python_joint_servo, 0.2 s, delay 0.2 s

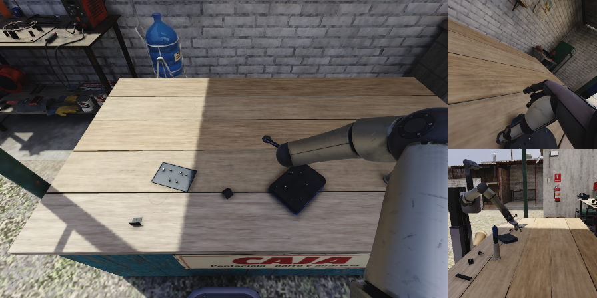R joints 120 28 20 101 -131 -54 155, 581 -253 76, 34 0 -94, 54 -82 20, 60, tips 13 -10 103, 13 88 104, 5 36 64, -9 34 56. Torso joints 729. Base. Head 0 50. Camera 128 -2 637, 64 0 -77, 0 -100 0
arm.servo_j([2.102, 0.483, 0.345, 1.765, -2.279, -0.941, 2.700])
arm.gripper.move(0.060)
arm.move_thumb(0.013, -0.010, 0.103)
arm.move_index(0.013, 0.088, 0.104)
arm.move_middle(0.005, 0.036, 0.064)
arm.move_ring(-0.009, 0.034, 0.056)
torso.move(0.729)
base.move(0.000, 0.000, 0.000)
head.move(-0.001, 0.871)

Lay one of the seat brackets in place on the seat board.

arm.servo_j([2.122, 0.479, 0.365, 1.781, -2.188, -0.916, 2.643])
arm.gripper.move(0.038)
arm.move_thumb(0.013, 0.007, 0.104)
arm.move_index(0.013, 0.073, 0.105)
arm.move_middle(0.005, 0.036, 0.063)
base.move(0.000, 0.000, -0.001)
